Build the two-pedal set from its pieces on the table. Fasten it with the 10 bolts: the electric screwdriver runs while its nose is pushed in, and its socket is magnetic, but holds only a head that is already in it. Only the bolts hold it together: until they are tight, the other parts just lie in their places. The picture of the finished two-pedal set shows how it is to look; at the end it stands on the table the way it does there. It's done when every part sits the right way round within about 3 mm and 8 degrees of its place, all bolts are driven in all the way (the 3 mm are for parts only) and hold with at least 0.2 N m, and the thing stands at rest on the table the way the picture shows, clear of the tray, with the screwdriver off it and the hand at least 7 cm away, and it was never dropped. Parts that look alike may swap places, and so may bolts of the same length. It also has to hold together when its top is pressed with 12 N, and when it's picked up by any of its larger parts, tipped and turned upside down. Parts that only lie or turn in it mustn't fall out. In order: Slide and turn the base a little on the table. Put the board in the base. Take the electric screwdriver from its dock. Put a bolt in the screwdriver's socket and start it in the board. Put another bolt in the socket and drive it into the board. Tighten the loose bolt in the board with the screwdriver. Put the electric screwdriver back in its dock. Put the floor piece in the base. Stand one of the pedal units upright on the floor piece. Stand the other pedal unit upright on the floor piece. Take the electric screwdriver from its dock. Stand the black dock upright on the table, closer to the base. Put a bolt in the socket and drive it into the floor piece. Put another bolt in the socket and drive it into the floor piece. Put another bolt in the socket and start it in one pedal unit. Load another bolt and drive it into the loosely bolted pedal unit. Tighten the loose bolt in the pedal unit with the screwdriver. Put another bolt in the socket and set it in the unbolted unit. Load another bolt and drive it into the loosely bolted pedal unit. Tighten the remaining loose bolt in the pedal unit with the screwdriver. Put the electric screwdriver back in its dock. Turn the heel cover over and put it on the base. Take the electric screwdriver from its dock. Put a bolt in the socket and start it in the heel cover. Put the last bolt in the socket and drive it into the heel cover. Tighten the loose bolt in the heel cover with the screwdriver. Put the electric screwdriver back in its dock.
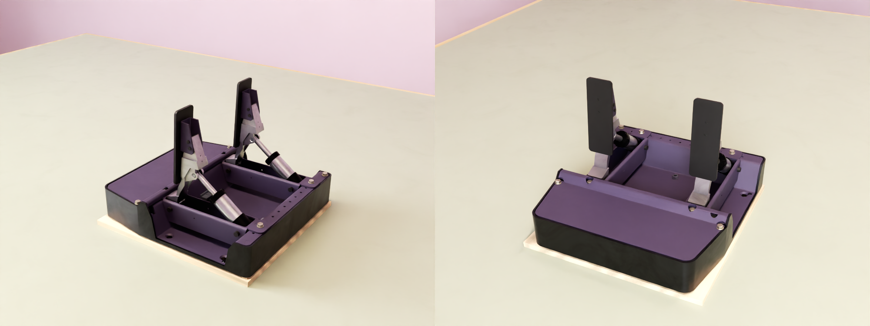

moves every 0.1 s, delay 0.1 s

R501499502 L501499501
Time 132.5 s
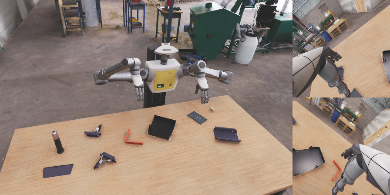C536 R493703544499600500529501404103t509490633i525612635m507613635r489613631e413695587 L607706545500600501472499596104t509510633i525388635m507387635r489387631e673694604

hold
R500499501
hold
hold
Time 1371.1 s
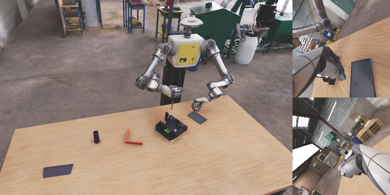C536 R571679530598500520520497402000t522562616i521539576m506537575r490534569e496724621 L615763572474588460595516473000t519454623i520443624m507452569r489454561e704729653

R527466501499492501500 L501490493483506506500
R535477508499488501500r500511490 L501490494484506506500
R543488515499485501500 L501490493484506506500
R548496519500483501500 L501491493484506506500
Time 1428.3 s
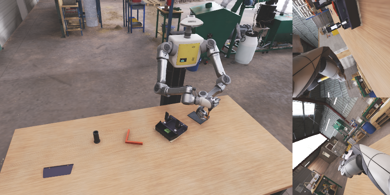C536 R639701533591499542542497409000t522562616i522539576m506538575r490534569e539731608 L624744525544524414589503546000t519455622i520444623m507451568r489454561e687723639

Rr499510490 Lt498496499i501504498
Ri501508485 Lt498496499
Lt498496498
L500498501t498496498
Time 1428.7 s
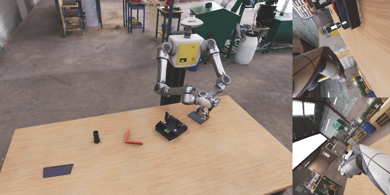C536 R639701533591499542542497409000t522562616i522539576m506538575r490534569e539731608 L624744525544524414589503546000t519455622i520444623m507451568r489454561e687723639

L500497501t498496498
L501497502t498496498
L501497502t498496498
L501497501500498500500t498496498
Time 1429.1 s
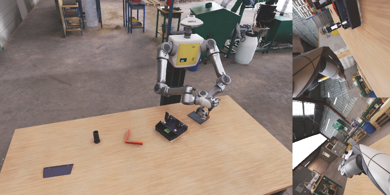C536 R639701533591499542542497409000t522562616i522539576m506538575r490534569e539731608 L624744525544524414589503546000t519455622i520444623m507451568r489454561e687723638

L499497500500492500500t498496498
L498497500500490500500t498496498
Ri501508485 L498498502500500500500t498496498e499498497
L502498503499510500500t498496498
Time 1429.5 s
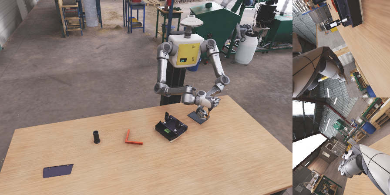C536 R639701533591499542542497409000t522562616i522539576m506538575r490534569e539730608 L624743525551524418584503553000t519455622i520444623m507451568r489454561e683724638

L505497503499515500500t498496499
Ri500508485 L503497502500513501500t498496499
L500497501500502500500t498496499
L498497500500492500500t498496498
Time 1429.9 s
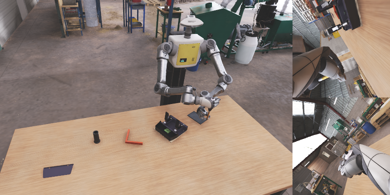C536 R639701533591500542542497409000t522562616i521539576m506538575r490534569e539731608 L624743525538524410592503539000t519455622i520444623m507451568r489454561e691722639

L498498501500492500500t498496498
Lt498496498
L501498502t498496498
Lt498496498
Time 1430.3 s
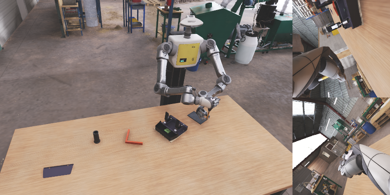C536 R638701533591499542542497409000t522562616i521539576m506538575r490534569e539731608 L624743525545524414588503547000t519455622i520444623m507451568r489454561e688723638

Ri501508485m500509487 Lt498496498
Lt498496498
Lt498496498
L500499501t498496499
L500500501t498496499
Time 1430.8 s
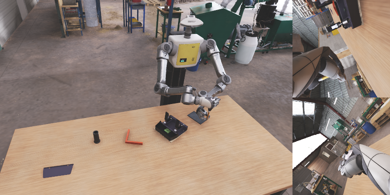C536 R639701533591499542542497409000t522562616i521539576m506537575r490534569e539731608 L624743525545524414588503547000t519456622i520444623m507451568r489454561e688723638

L500502501t498497499
L500504501t498497499m500501501r500500501
L501504502t498497499
L501504502t498497499
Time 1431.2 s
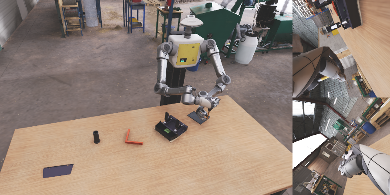C536 R639701533591499542542497409000t522562616i521539576m506537575r490534569e539731608 L624744525544524414588503547000t519455622i520444623m507452569r489454561e687723638

L501503501t498497499m500500501
Lt498497499r500501501
Lt498497499
L500499502t498497499i500503498
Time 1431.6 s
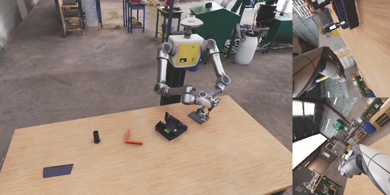C536 R639701533591499542542497409000t522562616i521539576m506537575r490534569e539731608 L624746525545524414588503547000t519455622i520444623m507452570r489454562e687724639

Rm500509488 Lt498497499
Lt498497499
Lt498497499
Lt498497498i501504497
L501501502t498496498i501505497r500500499e499497498
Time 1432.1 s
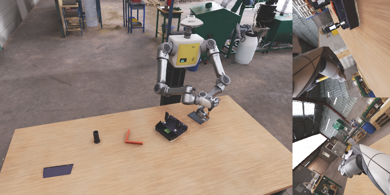C536 R639701533591499542542497409000t522562616i521539576m506537575r490534569e539731608 L624746525545524414588503547000t519455622i520444623m507452570r489455563e687724639

L500502502t498496498m500500499r500499499
L500501501t498496499
Lt498496499
Lt498496499
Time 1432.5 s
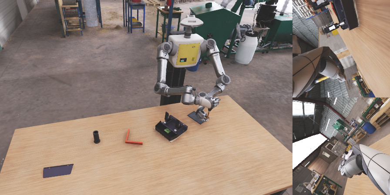C536 R639701533591499542542497409000t522562616i521539576m506537575r490534569e539731608 L624747525545524414588503547000t519455622i520444623m507452569r489454562e687724639

Lt498496498r500500499
Lt498496498
Lt498496498
Lt498496499
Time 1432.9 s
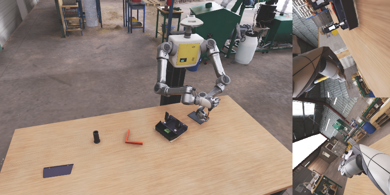C536 R639701533591499542542497409000t522562616i521539576m506537575r490534569e539731608 L624747525545524414588503547000t519456622i520444623m507452569r489454561e687724639

Lt498496499
Lt498496498
Lt498496498
Lt498496498
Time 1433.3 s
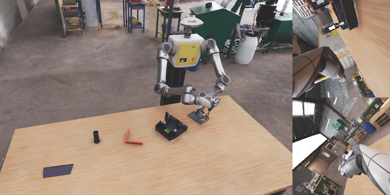C536 R639701533591499542542497409000t522562616i521539576m506537575r490534569e539730608 L624747525545524414588503547000t519455622i520444623m507452569r489454561e687724639

Rm499509488 Lt498496499
Ri502508485 Lt498496499
Lt498496499
Lt498496498
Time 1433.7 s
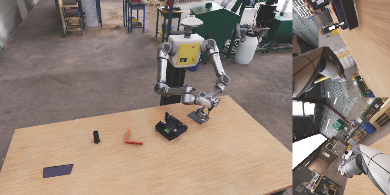C536 R639701533591499542542497409000t522562616i521539576m506537575r490534569e539730608 L624747525545524414588503547000t519455622i520444623m507452569r489454561e687724639

Rm500509488 Lt498496498
Ri501508485 Lt498496498
Lt498496499
Lt498496499
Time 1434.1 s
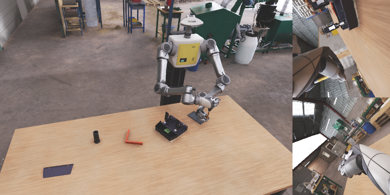C536 R639701533591499542542497409000t522562616i522539576m506537575r490534569e539730608 L624747525545524414588503547000t519456622i520444623m507452569r489454561e687724639

Lt498496498
Rr499511491 Lt498496498
Lt498496498
Lt498496499
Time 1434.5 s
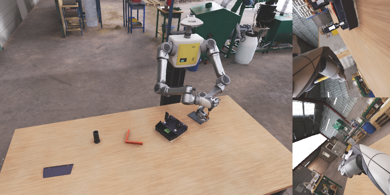C536 R639701533591499542542497409000t522562616i522539576m506538575r490534569e539730608 L624747525545524414588503547000t519456622i520444623m507452569r489454561e687724639

L501497502t498496499
L501495503t498496499
L500493503t498496498
L500491503t498496498
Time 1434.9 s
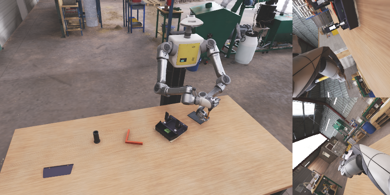C536 R639701533591499542542497409000t522562616i522539576m506538575r490534569e539730608 L624746525544524414589503546000t519455622i520444623m507452569r489454561e687723639

L500491503t498496498
L500493502t498496499
Ri500508485 Lt498496499
Lt498496498
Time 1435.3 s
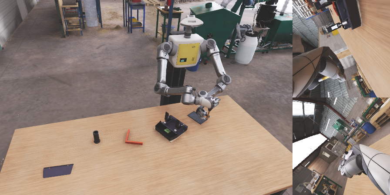C536 R639701533591499542542497409000t522562616i521539576m506538575r490534569e539730608 L624744526544524414588503546000t519455622i520444623m507452569r489454561e688722638

Rr499510490 Lt498496498
Rm500509488 Lt498496498
Lt498496499
Lt498496499
Ri501508485 Lt498496499
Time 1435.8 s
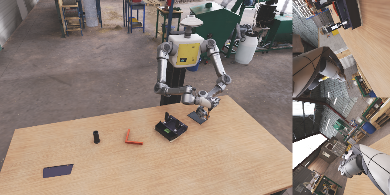C536 R639701533591499542542497409000t522562616i521539576m506538575r490534569e539730608 L624744526545524414588503547000t519455622i520444623m507452569r489454561e688722638

Lt498496498
Lt498496498
L501498502t498496498
L501497502t498496498
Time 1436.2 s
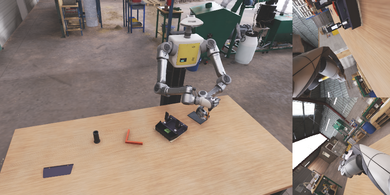C536 R639701533591499542542497409000t522562616i521539576m506538575r490534569e539730608 L624744526545524414588503547000t519455622i520444623m507452569r489454561e688722638

L501497501500499500500t498496499
L500497500500493500500t498496499
L499498501500489500500t498496498
L499498502500497500500t498496498
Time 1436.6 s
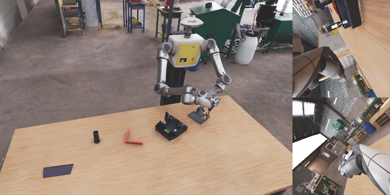C536 R639701533591499542542497409000t522562616i521539576m506538575r490534569e539731608 L624743525548524415587503550000t519455622i520444623m507452569r489454561e686723638

L501498502499509500500t498496498
L504498502499516500500t498496498
L504498503500515500500t498496498
L502498502500504500500t498496498
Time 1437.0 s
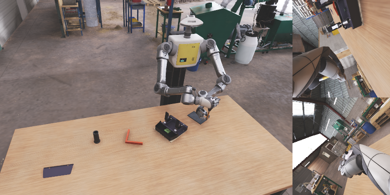C536 R639701533591499542542497409000t522562616i521539576m506537575r490534569e539730608 L624743525542523412590504544000t519455622i520444623m507452569r489454561e689722639

L499498501500492500500t498496499e489501495
L497498501500491500500t498496499
Lt498496498
Lt498496498
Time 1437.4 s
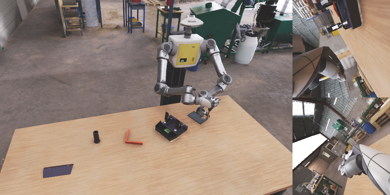C536 R638701533591499542542497409000t522562616i521539576m506537575r490534569e539731608 L624743526544524413589503546000t519455622i520444623m507452569r489454561e689722638

Lt498496498
Lt498496498
Lt498496498
Lt498496498
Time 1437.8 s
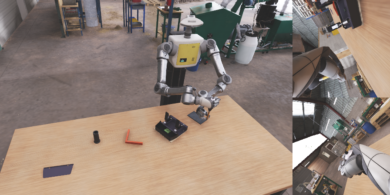C536 R639701533591499542542497409000t522562616i521539576m506537575r490534569e539731608 L624743526545524414588503547000t519456622i520444623m507452569r489454561e689722638

L501499501t498496498i501504498
Ri502508485 L501502502t498496498r500500501
L501504502t498496498
L500506502t498496498
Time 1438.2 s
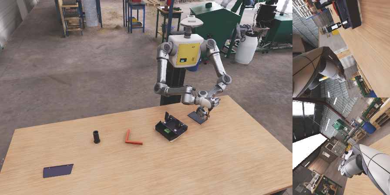C536 R639701533591499542542497409000t522562616i522539576m506537575r490534569e539731609 L624744526545524414588503547000t519456622i520444623m507452569r489454561e688722638

L500506502t498496498i500503498m500500501
Ri501508485 L500505502t500497499i500502499
Rr500511491 L500504501t500497499
L500499502t500497499r500501501
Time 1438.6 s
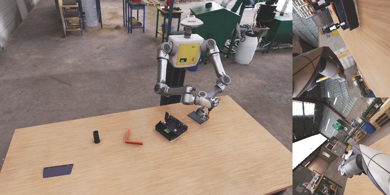C536 R639701533591499542542497409000t522562616i522539576m506537575r490534569e539731608 L624746526545524414588503546000t519455622i520444622m507452570r489454562e688724639

L501496502t500497499
Lt500497499
Lt500497499
L500499501t500497499
Lt500497499
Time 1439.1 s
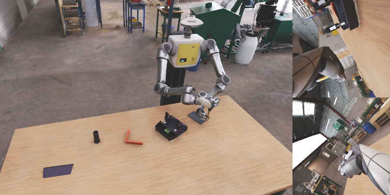C536 R639701533591499542542497409000t522562616i522539576m506538575r491534569e539731608 L624746526545524414588503546000t519455622i520444622m507452570r489455562e688724639

Lt500497499
Lt500497499
Rr499510490 Lt500497499
Ri500508485 Lt500497499
L500498503t500497499
L499498504t500497499
R500497502 L498497507t500497499
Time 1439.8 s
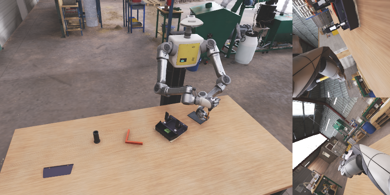C536 R639701533591499542542497409000t522562616i521539576m506538575r490534569e539731608 L624746526545524414588503547000t519455622i520444623m507452570r489455562e688724639

R500495502 L497497510t500497499
R496494503 L499495513501499501500t500497499
R490494506i501508485 L504493515502498503500
R480498511499502501500 L513490518504497506500t500497499
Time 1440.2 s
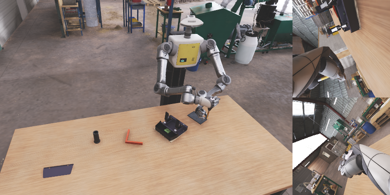C536 R637700534591499542542497409000t522562616i521539576m506538575r490534569e539731608 L624745530545525414588504547000t519454622i520444622m507452570r489455562e689724640

R471502517500503500500 L523487522506495509500t500497499
R463508522500503500500 L532485525508493512500t500497499e529496514
R457512524499502500500 L537485527509491514500t500497499
R454513525499502501500 L540485527510490514500t500497499
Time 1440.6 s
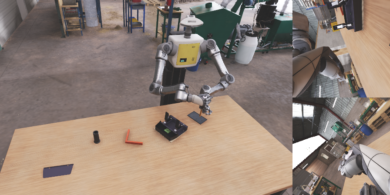C536 R625702541593499537537497407000t522562616i521539576m506538575r490534569e529736616 L634741539546540421583511554000t519454622i520444622m507452570r489455563e699724645

R454512525500502500500 L540486528510490514500t500497499i500503499e532492518
R455512524500503500500 L541486527510491514500
R456512523499503500500 L543486526510490514500
R456511524499502500500 L544485525510490514500
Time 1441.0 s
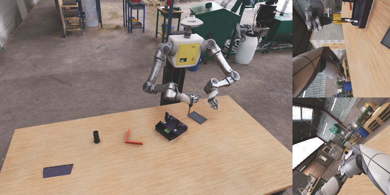C536 R603708552595499532532497405000t522562616i521539576m506538575r490534569e511743634 L654735551545563437571518568000t519454622i520444623m507452570r489455563e716720655

R456512524499502500500 L545484526510490514500
R458514522500502500500m500509489 L544484527511490514500e532481522
R463515519500501501500 L543485527511490514500
R473516515499500501500 L543485526511490514500
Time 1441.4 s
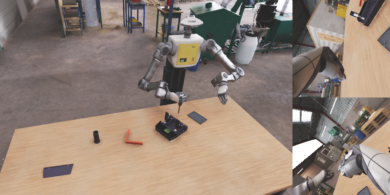C536 R586714561596500528528497404000t522562616i521539576m506538575r490534569e500746650 L672730562538580453557519580000t519454622i520444623m507452570r489455563e730713664

R482516510499500500500r499511490 L542486526510489514500
R491512505 L543486526510489514500
R497508502 L544485527511490513500
R500503501 L544485527511490513500
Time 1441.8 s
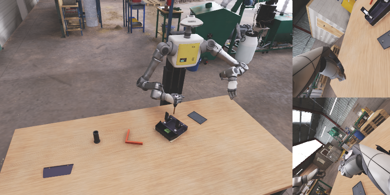C536 R582720564596499528528497404000t522562616i521539576m506538575r490534569e499747655 L690725573527592471542515589000t519454622i520444623m507452570r489455563e741704676

L543485527511489514500e523468530
L543485526511489514500
R499498501500500501500 L543486526510490513500
L540487525509491511500
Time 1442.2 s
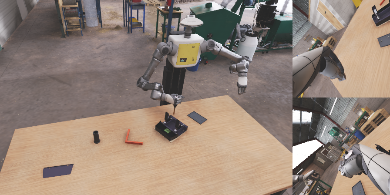C536 R582720564596499528528497404000t522562616i521539576m506538575r490534569e499747655 L706720582513598488528508596000t519454622i520444623m507452570r489455563e748694686

R500499501m500509488 L534489522508492510500
L524493516507494507500
L515495510504496504500
L506497505502498502500
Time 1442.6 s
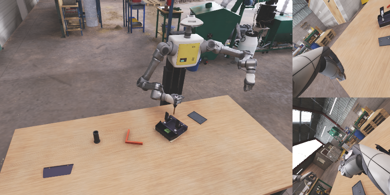C536 R582720564596499528528497404000t522562616i521539576m506538575r490534569e499747655 L718717590502600499517500599000t519454622i520444623m507452570r489455563e753684697

hold
hold
hold
hold
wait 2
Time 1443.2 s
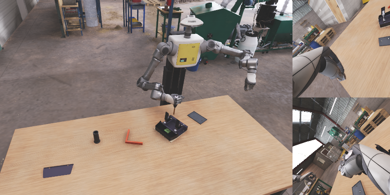C536 R582721564596499528528497404000t522562616i522539576m506538575r490534569e499747655 L719717591501600500516500599000t519454622i520444623m507452570r489455563e754683698

Ri502508485r498511491
hold
hold
hold
hold
Ri501508485r499510490
hold
hold
hold
Rr500511490
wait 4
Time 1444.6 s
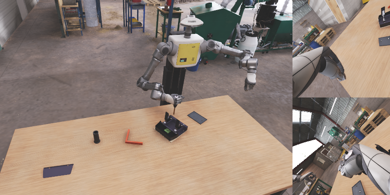C536 R582721564596499528528497404000t522562616i522539576m506538575r490534569e499747655 L719717591501600500516500599000t519454622i520444623m507452570r489455563e754683698

hold
hold
R499500501
R500505502i500508485
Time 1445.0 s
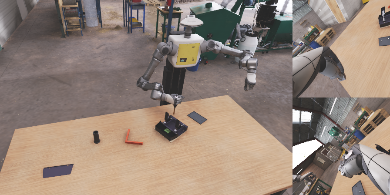C536 R582721564596499528528497404000t522562616i522539576m506538575r490534569e499747655 L719717591501600500516500599000t519454622i520444623m507452570r489455563e754683698

R500509502
R500510502
R500508502
R501505502
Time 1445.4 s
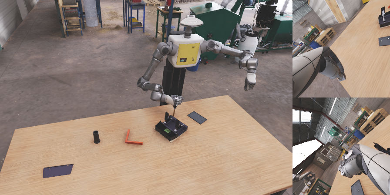C536 R582725564596499528528497404000t522562616i521539576m506538575r490534569e500748657 L719717591501600500516500599000t519454622i520444623m507452570r489455563e754683698

R500503502
hold
Ri501508485r499510490
hold
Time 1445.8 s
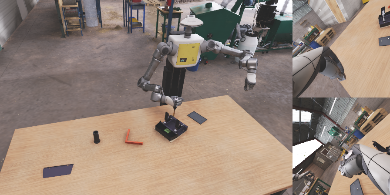C536 R582726564596499528528497404000t522562616i521539576m506538575r490534569e500748657 L719717591501600500516500599000t519454622i520444623m507452570r489455563e754683698

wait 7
Rr499511491
hold
hold
hold
hold
Rm500508487
hold
hold
hold
Rr499510490
hold
hold
Rm500509488
hold
hold
R500499500
hold
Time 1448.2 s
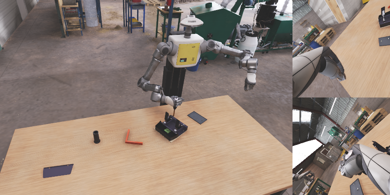C536 R582726564596499528528497404000t522562616i521539576m506537575r490534569e500748657 L719717591501600500516500599000t519454622i520444623m507452570r489455563e754683698

hold
Ri502508485
hold
hold
R499499501
Ri501508485
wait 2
R500500501
R500501501
R500501501
